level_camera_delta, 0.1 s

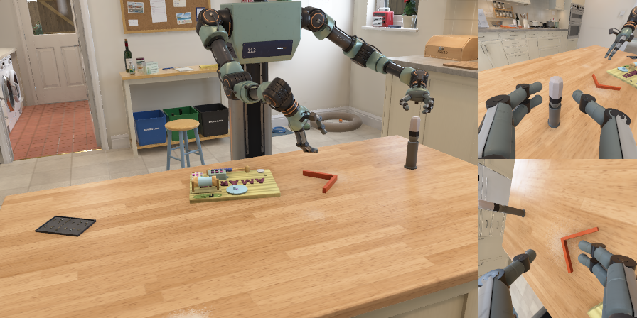R 252 441 1381, 61 77 21, -54 59 -60, 65, tips 0 -42 145, 12 40 146, -12 40 147. L 673 398 1611, -37 30 -88, -92 0 38, 46, tips 0 32 146, 12 -31 147, -12 -31 147. Base. Camera 617, -1 34 94, 100 4 0

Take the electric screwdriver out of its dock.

R500500500500500500501t500500500i500500500m500501500 L501530501500500500501t500500500i500500500 B500500500
